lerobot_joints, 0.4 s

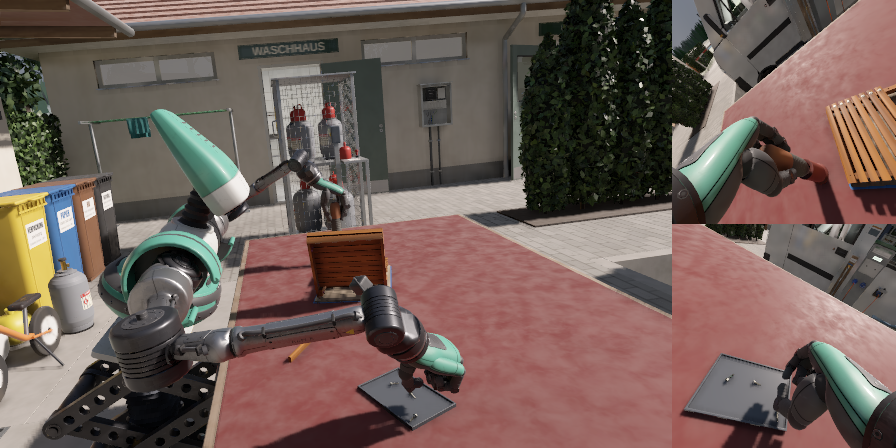R joints 76 89 -46 80 119 -69 -22, 556 -496 42, -8 30 -95, 97 25 0, 0, tips 18 36 107, 18 58 108, 6 43 74, -10 40 66, -22 39 59. L joints 127 82 -74 118 82 -87 39, 537 333 162, -1 0 -100, -100 -8 1, 25, tips 15 -26 124, 20 -65 125, 3 -67 126, -13 -59 121, -27 -61 109. Torso joints 63. Base. Camera 359 -1144 481, 12 97 -22, 99 -14 -9
{"right_j1.pos": 75.8, "right_j2.pos": 89.1, "right_j3.pos": -45.8, "right_j4.pos": 80.0, "right_j5.pos": 118.7, "right_j6.pos": -68.6, "right_j7.pos": -21.9, "right_grip.pos": 0, "right_thumb_x.pos": 17.9, "right_thumb_y.pos": 35.6, "right_thumb_z.pos": 106.5, "right_index_x.pos": 18.2, "right_index_y.pos": 58.3, "right_index_z.pos": 108.5, "right_middle_x.pos": 6.2, "right_middle_y.pos": 43.4, "right_middle_z.pos": 73.9, "right_ring_x.pos": -10.1, "right_ring_y.pos": 40.1, "right_ring_z.pos": 66.2, "right_little_x.pos": -21.7, "right_little_y.pos": 39.5, "right_little_z.pos": 59.1, "left_j1.pos": 126.8, "left_j2.pos": 81.7, "left_j3.pos": -73.5, "left_j4.pos": 117.5, "left_j5.pos": 82.1, "left_j6.pos": -87.2, "left_j7.pos": 39.5, "left_grip.pos": 26, "left_thumb_x.pos": 15.0, "left_thumb_y.pos": -26.4, "left_thumb_z.pos": 124.1, "left_index_x.pos": 20.1, "left_index_y.pos": -65.1, "left_index_z.pos": 125.4, "left_middle_x.pos": 3.3, "left_middle_y.pos": -66.9, "left_middle_z.pos": 125.8, "left_ring_x.pos": -12.8, "left_ring_y.pos": -59.3, "left_ring_z.pos": 121.3, "left_little_x.pos": -27.1, "left_little_y.pos": -61.4, "left_little_z.pos": 108.8, "t1.pos": 63.4, "forward.pos": 0.0, "left.pos": 0.0, "turn_left.pos": 0.0}

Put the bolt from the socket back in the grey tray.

{"right_j1.pos": 75.8, "right_j2.pos": 89.1, "right_j3.pos": -45.8, "right_j4.pos": 80.0, "right_j5.pos": 118.8, "right_j6.pos": -68.5, "right_j7.pos": -21.9, "right_grip.pos": 0, "right_thumb_x.pos": 17.9, "right_thumb_y.pos": 35.7, "right_thumb_z.pos": 106.5, "right_index_x.pos": 18.1, "right_index_y.pos": 58.0, "right_index_z.pos": 108.4, "right_middle_x.pos": 5.9, "right_middle_y.pos": 44.0, "right_middle_z.pos": 73.8, "right_ring_x.pos": -10.0, "right_ring_y.pos": 40.2, "right_ring_z.pos": 65.6, "right_little_x.pos": -21.6, "right_little_y.pos": 39.5, "right_little_z.pos": 59.2, "left_j1.pos": 126.5, "left_j2.pos": 82.0, "left_j3.pos": -73.6, "left_j4.pos": 117.9, "left_j5.pos": 81.9, "left_j6.pos": -87.0, "left_j7.pos": 39.7, "left_grip.pos": 10, "left_thumb_x.pos": 18.2, "left_thumb_y.pos": -57.3, "left_thumb_z.pos": 112.1, "left_index_x.pos": 20.4, "left_index_y.pos": -46.7, "left_index_z.pos": 119.2, "left_middle_x.pos": 4.7, "left_middle_y.pos": -53.4, "left_middle_z.pos": 120.4, "left_ring_x.pos": -12.8, "left_ring_y.pos": -59.3, "left_ring_z.pos": 121.3, "left_little_x.pos": -27.1, "left_little_y.pos": -61.4, "left_little_z.pos": 108.8, "t1.pos": 63.5, "forward.pos": 0.0, "left.pos": 0.0, "turn_left.pos": 0.0}
